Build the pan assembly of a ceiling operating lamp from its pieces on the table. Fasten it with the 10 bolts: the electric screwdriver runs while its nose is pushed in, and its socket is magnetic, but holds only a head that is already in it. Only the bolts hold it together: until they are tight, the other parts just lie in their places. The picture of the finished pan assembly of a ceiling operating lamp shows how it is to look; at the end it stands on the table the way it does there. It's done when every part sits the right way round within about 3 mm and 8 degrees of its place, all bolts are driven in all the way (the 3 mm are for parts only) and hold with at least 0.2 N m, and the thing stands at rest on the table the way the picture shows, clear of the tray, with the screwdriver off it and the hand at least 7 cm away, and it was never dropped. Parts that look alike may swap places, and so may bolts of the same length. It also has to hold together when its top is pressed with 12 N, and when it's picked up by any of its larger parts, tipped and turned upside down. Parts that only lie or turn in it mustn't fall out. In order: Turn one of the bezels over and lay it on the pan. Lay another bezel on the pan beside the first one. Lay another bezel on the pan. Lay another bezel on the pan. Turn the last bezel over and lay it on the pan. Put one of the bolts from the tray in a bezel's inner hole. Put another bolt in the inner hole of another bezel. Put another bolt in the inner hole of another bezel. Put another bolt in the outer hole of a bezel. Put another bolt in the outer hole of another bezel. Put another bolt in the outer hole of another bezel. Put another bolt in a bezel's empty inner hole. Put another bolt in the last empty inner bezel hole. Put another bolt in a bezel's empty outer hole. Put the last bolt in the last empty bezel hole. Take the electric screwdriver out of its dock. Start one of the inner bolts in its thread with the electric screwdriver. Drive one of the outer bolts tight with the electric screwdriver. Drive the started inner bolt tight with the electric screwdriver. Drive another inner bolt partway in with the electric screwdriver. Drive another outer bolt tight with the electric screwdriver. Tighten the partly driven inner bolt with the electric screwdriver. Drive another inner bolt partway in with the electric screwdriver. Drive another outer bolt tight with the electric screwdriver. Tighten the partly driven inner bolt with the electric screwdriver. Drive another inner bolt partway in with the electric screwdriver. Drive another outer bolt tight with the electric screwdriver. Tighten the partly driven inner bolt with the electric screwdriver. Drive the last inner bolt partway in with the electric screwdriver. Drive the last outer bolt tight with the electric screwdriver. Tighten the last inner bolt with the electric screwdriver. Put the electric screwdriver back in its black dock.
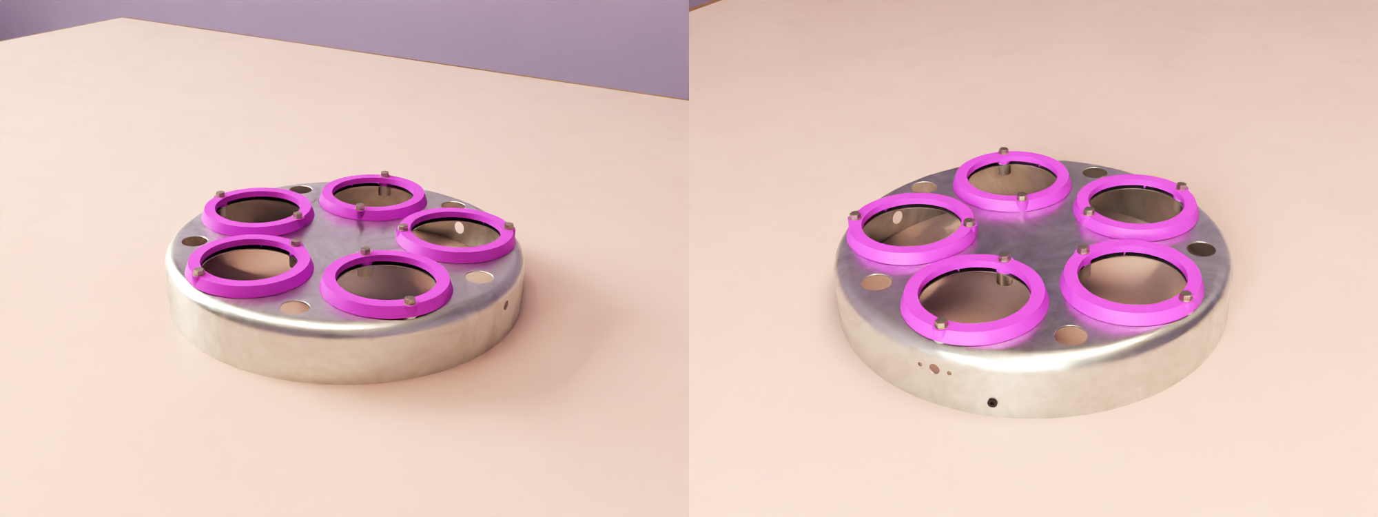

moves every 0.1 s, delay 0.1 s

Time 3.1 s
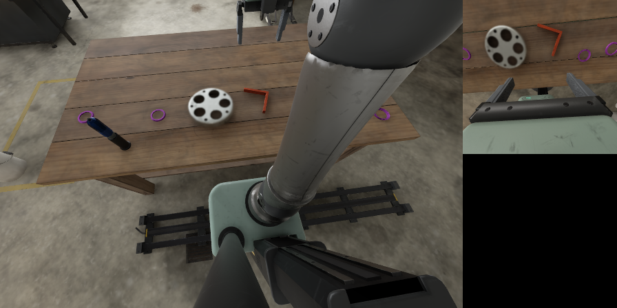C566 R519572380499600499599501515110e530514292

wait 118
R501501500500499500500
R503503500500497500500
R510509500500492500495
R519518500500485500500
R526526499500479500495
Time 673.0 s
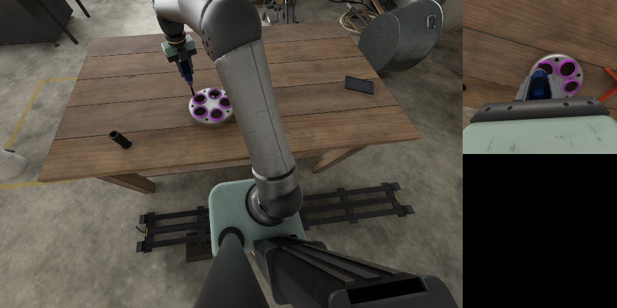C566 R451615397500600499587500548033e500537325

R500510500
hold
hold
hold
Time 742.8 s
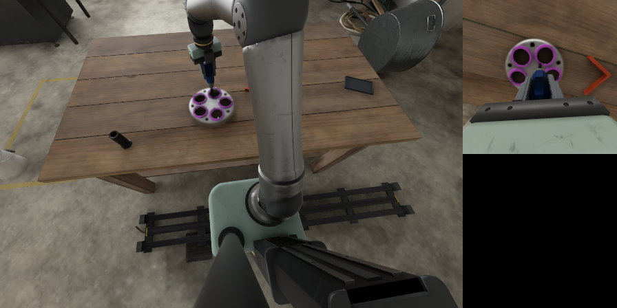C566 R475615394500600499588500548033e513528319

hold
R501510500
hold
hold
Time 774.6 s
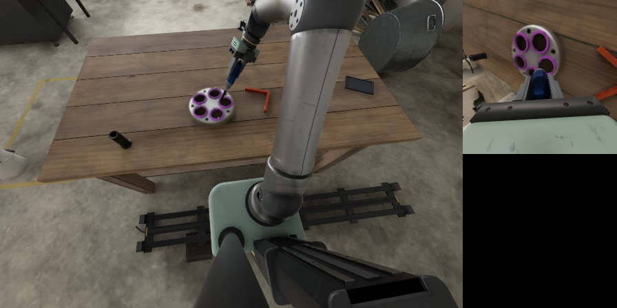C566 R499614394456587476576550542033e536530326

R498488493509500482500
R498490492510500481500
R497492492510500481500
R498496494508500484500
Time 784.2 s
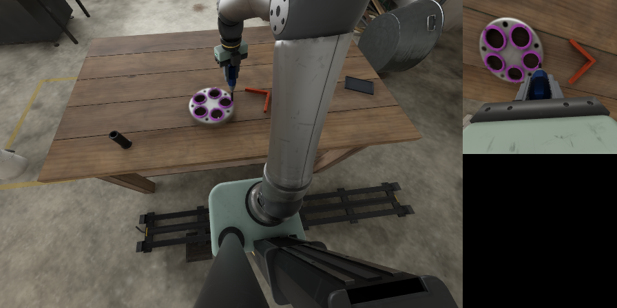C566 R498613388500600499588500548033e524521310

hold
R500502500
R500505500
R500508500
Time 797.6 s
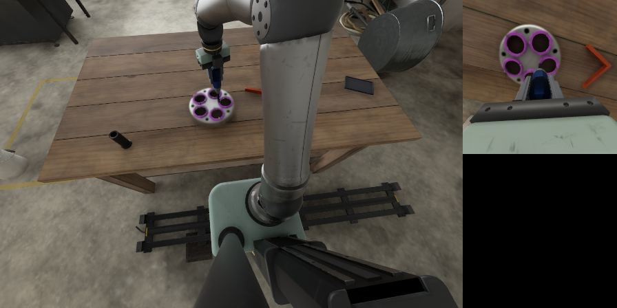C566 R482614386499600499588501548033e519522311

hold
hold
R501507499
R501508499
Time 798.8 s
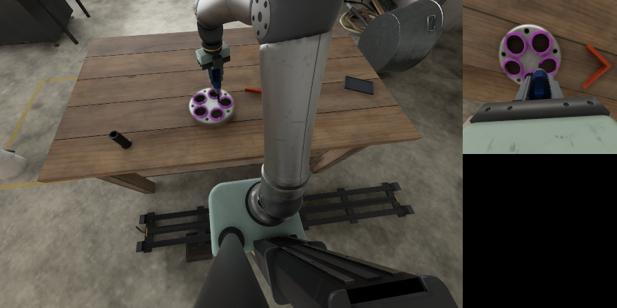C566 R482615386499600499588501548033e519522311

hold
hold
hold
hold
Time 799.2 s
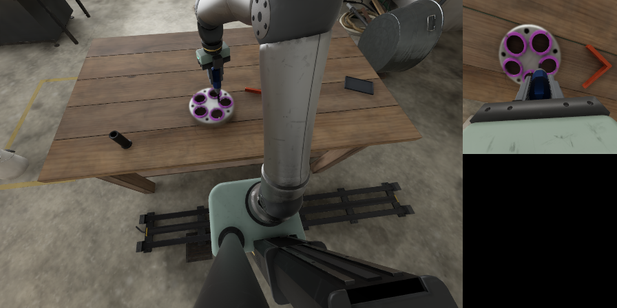C566 R482615386499600499588501548033e519523312

hold
R500508499
hold
hold
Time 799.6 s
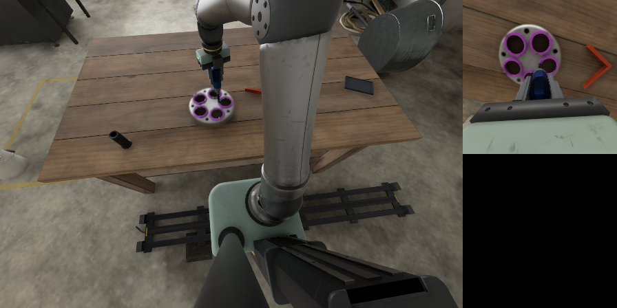C566 R482615386499600499588501548033e519523312

hold
hold
hold
hold
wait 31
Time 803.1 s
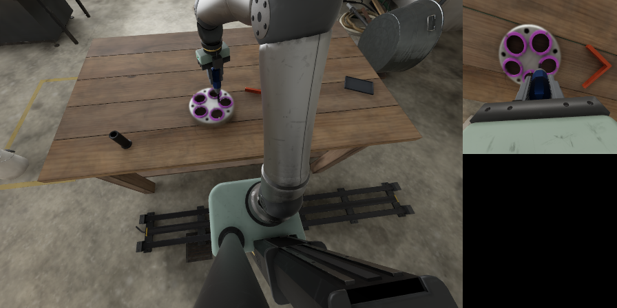C566 R482615386500600499588501548033e519523312

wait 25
R498506498501500497500
R495504496502500495500
R491503494504500491500
R487503492505500488500
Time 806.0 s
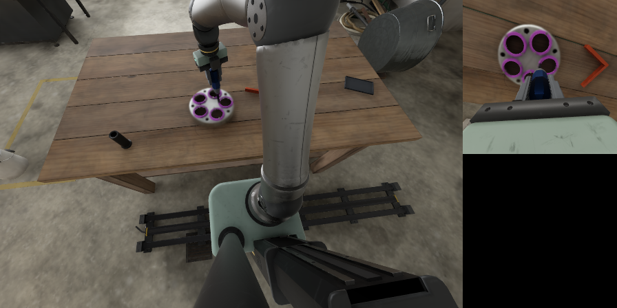C566 R481615385505600503588494548033e518522310

R486504491506500486500
R485505491506500487500
R485506491506500487500
R485507491506500487500
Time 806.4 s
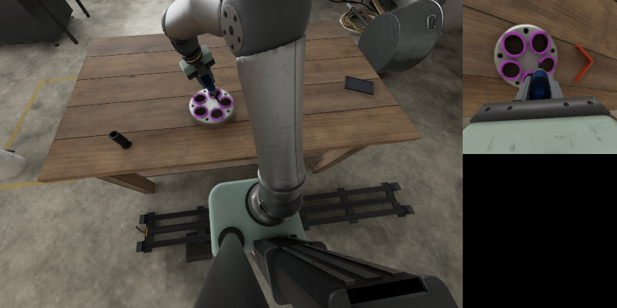C566 R474616381526595514584470546033e510523308

R486508492505500488500
R487508494504501490500
R489505495503501492500
R492502495502500496500
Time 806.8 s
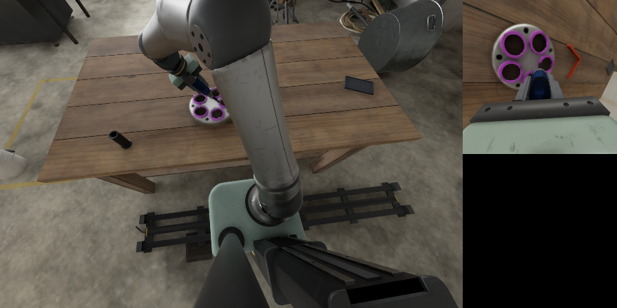C566 R469619379545586523576450542033e500526307

R495495496
R498489498499500502500
R502486499496500507500
R507484499493500513500
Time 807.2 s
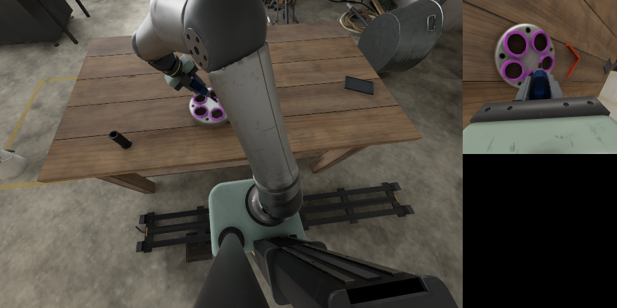C566 R467616377542588521577453543033e501525306

R511486501491500517500
R513488502490500518500
R515492502490500519500
R516492501491500518500
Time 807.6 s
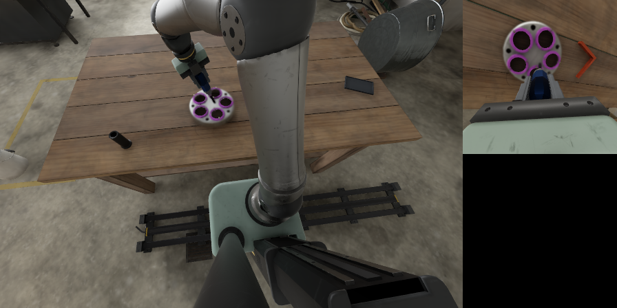C566 R472610377519598509585479547033e510522305

R513495501493500514500
R508498501495500510500
R504500500497500505500
R502501499
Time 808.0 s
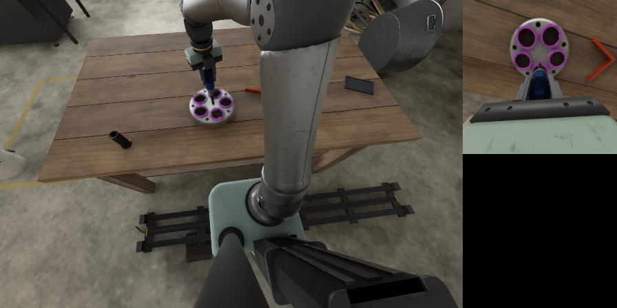C566 R477609378500600499588501548033e518520304

hold
hold
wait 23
R500500499
R500501497
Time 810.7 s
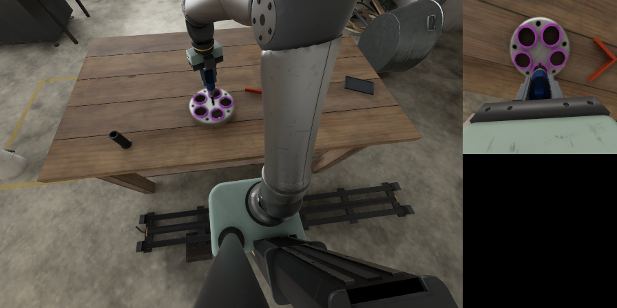C566 R477609378500600499588500548033e518520305

R501503496
R501504496
R501504498
R501504499
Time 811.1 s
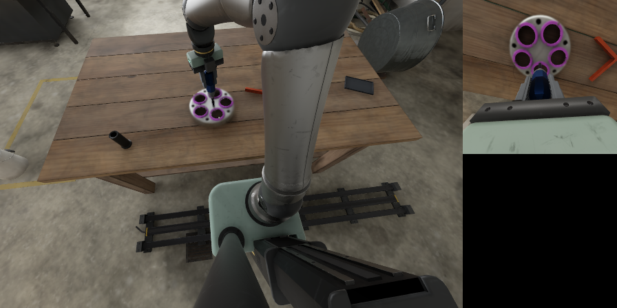C566 R477611376500600499588500548033e518519304

R501504500
R501504500
R501505500
hold
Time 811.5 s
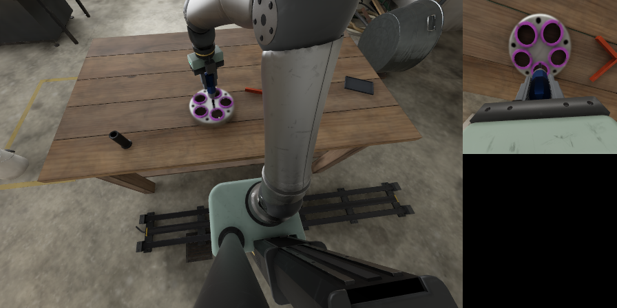C566 R477612376500600499588501548033e518519304

R501504500
hold
hold
hold
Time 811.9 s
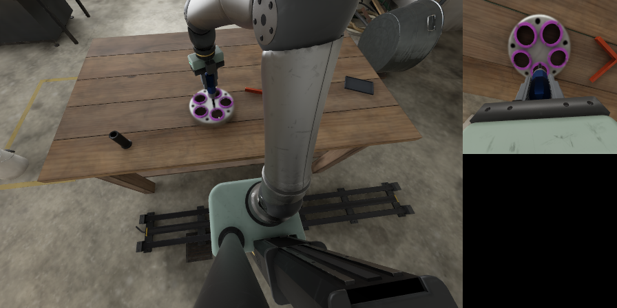C566 R477612376500600499588500548033e518519304

hold
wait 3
R500501500
R500499500
R500499500
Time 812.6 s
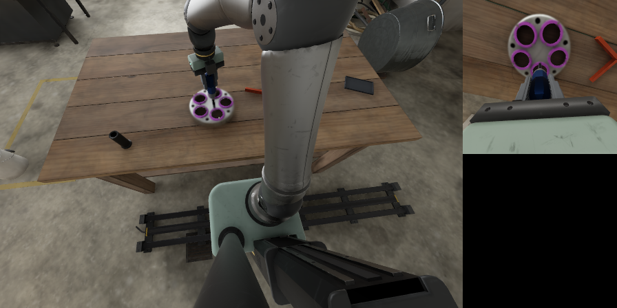C566 R477612376500600500588500548033e518519304

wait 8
R500500500
hold
R499501500
R499503500
hold
R500503500
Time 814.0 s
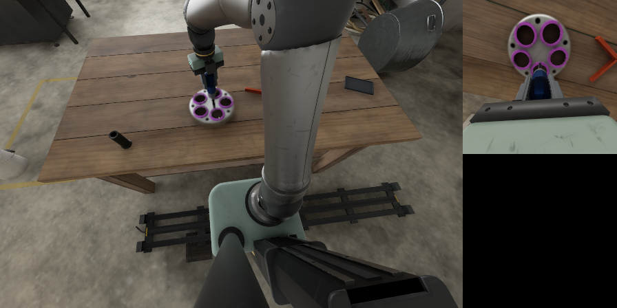C566 R477613376500600499588500548033e518520305

R500503500
hold
hold
hold
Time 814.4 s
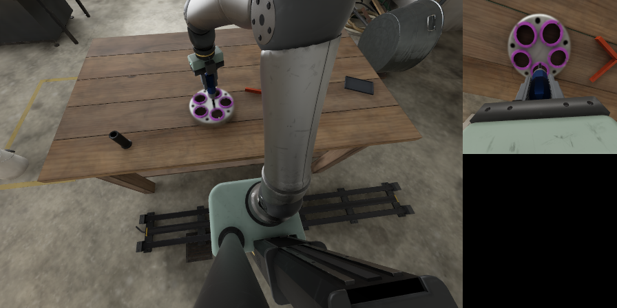C566 R477613377500600499588500548033e518520305

hold
hold
R500503499
hold
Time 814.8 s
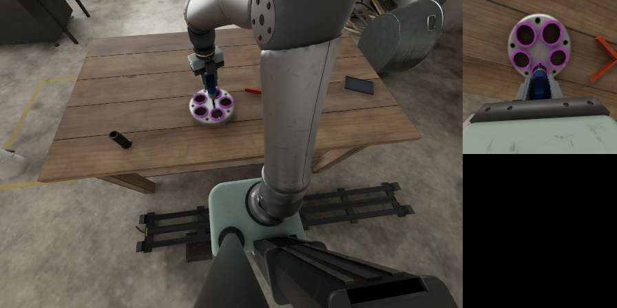C566 R477613376500600499588500548033e518520305

hold
R500503500
hold
R500503499
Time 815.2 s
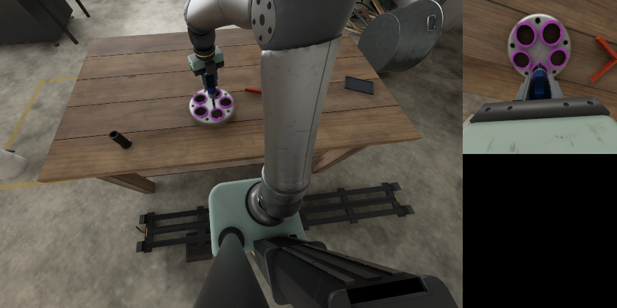C566 R477613376500600499588500548033e518520305

R500503499
hold
hold
hold
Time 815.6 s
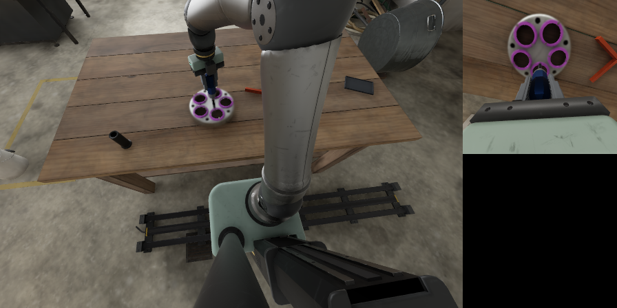C566 R477613376500600500588500548033e518520305

R500504499
hold
hold
hold
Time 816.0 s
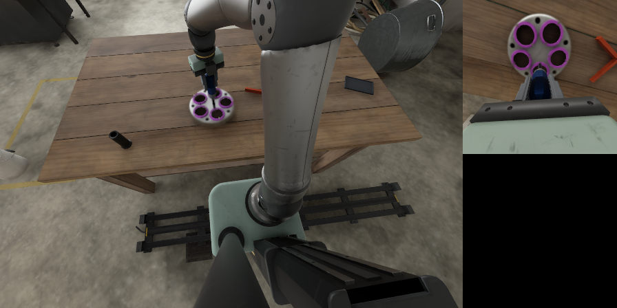C566 R477613376500600500588500548033e518520305

R500502500
R500500500
R500500500
R500499500
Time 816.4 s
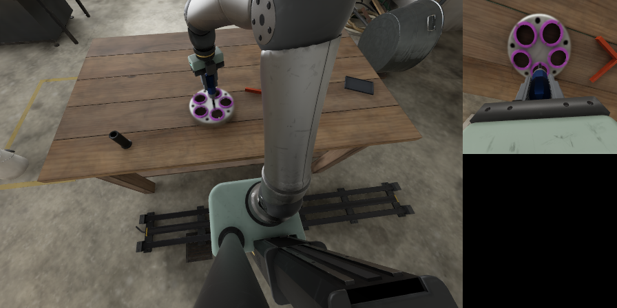C566 R477613376500600499588500548033e518520305

hold
hold
hold
hold
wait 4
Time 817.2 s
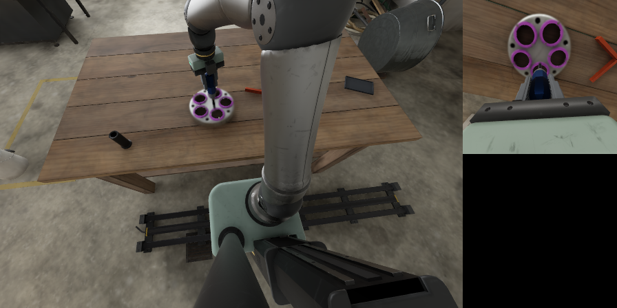C566 R477613376500600499588500548033e518520305

hold
hold
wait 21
R501500500499500501500
R504501502498500503500
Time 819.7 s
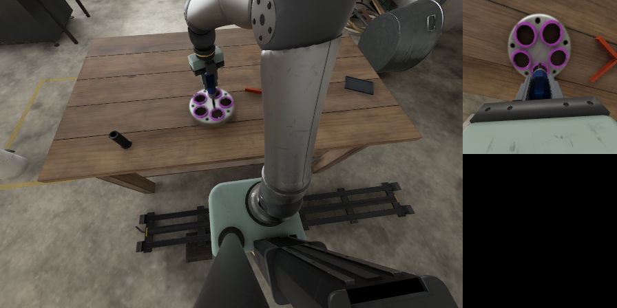C566 R477613376500600499588500548033e518520305

R508503504497500507500
R512504505495500510500
R514505507493500513500
R515505508493500513500
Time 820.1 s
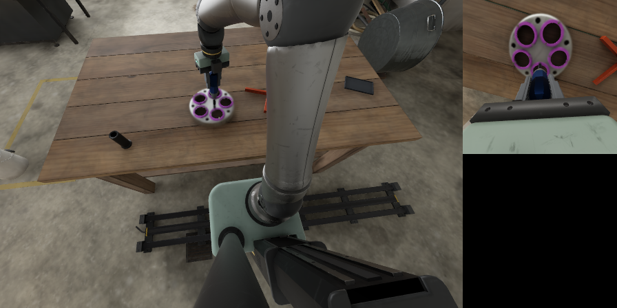C566 R481613378487599493587515548033e523520308

R514506508493500513500
R514507507493500513500
R514509507493500513500
R513509506494500512500
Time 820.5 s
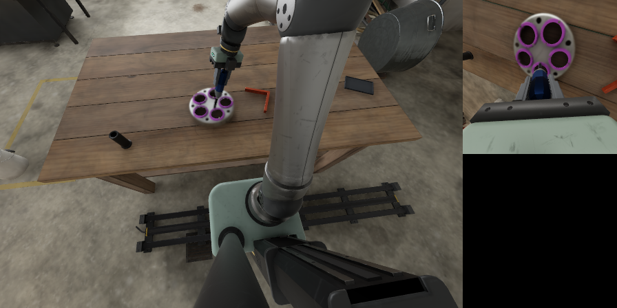C566 R487614382468593483582536545032e528522313

R511507505495500509500
R509504504496500506500
R507500502498500503500
R506494501
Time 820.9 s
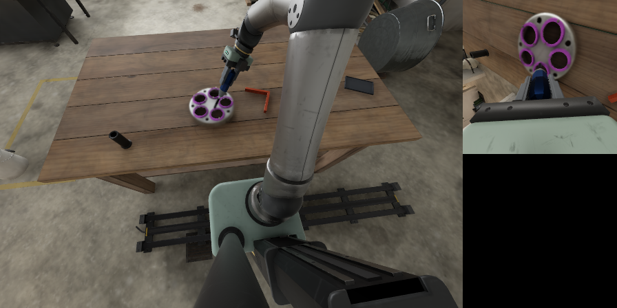C566 R493616384453585475574553541033e533526320

R502487496502499495500
R497485487505500489500
R491485478508500485500
R488487473509500483500
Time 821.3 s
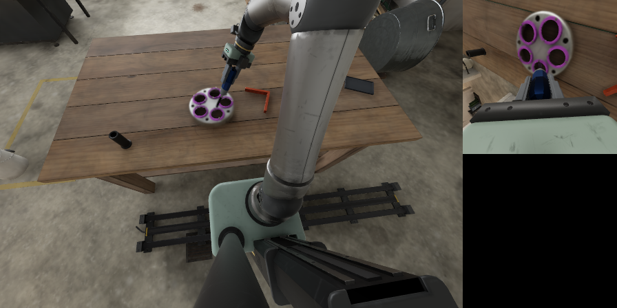C566 R493612382460589478578545543033e532523315

R486490470509500481500
R485491467510500481500
R486493470509500483500
R490497479506500487500
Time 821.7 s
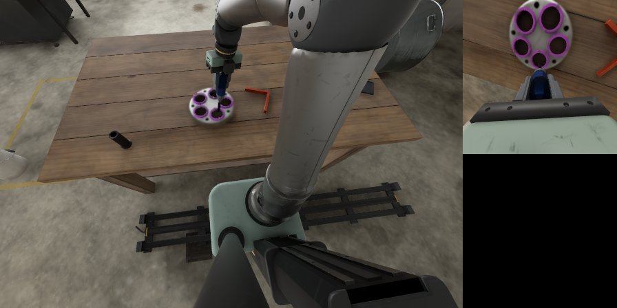C566 R487608369487599493587515547033e526516296

R493501489503500492500
R497501495
R499501499
hold
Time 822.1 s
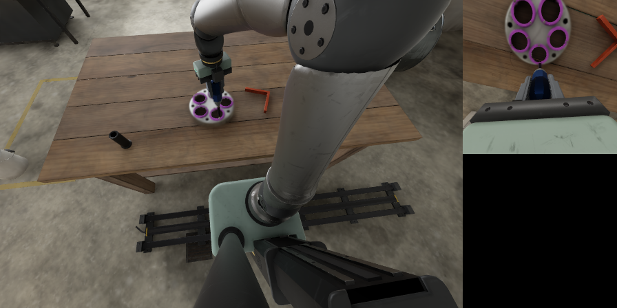C566 R484609363500600499588500548033e525515291

R500499500
hold
hold
hold
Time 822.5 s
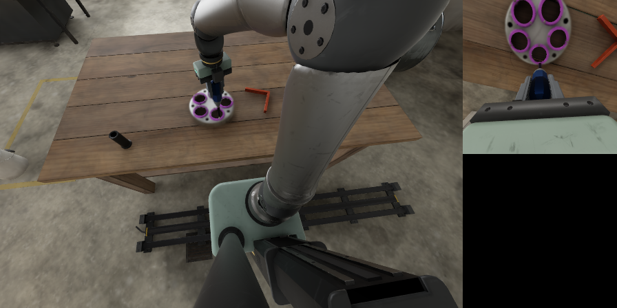C566 R484609363500600499588501548033e525515291

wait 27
R499500499
R498502499
R499504498
R500504497
R500504497
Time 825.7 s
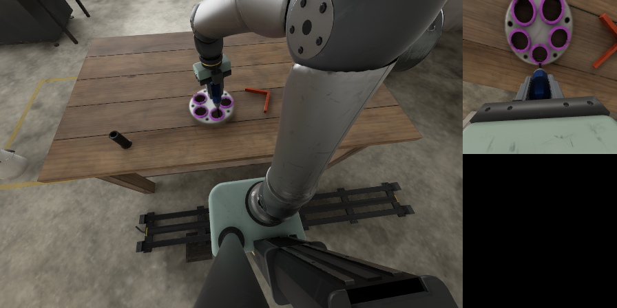C566 R484611362500600499588501548033e525515292

R500504499
R500504500
R500506500
R500506500
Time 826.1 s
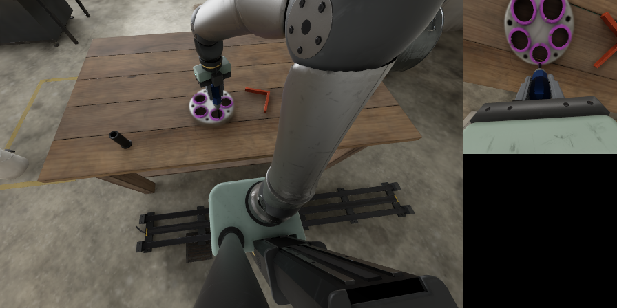C566 R483612362500600499588501548033e524515292

R500505500
R500505500
hold
hold
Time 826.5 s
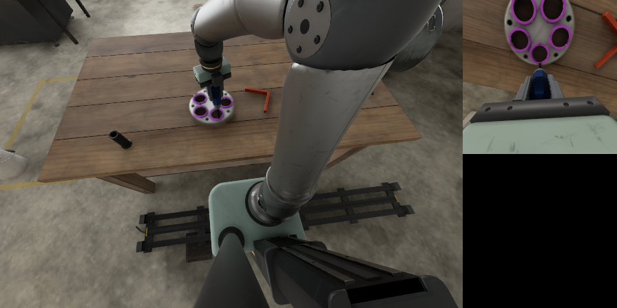C566 R483612362500600499588501548033e524515292

hold
hold
hold
hold
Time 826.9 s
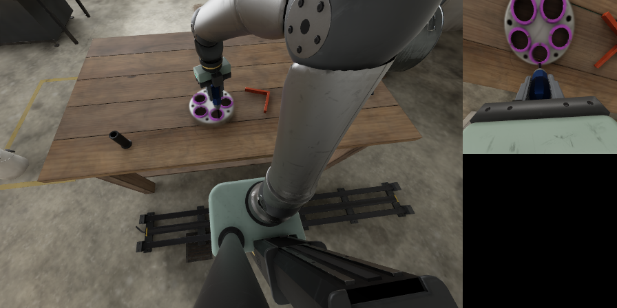C566 R483612362500600499588501548033e524515292

hold
R500504500
R501502500
hold
